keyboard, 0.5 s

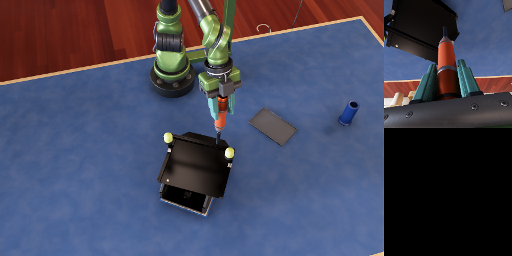R 81 794 608, 12 96 -26, 91 0 42, 35. Camera 1086, 0 82 57, 100 0 0

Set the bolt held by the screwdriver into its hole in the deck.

> d19 f5 s14 x34
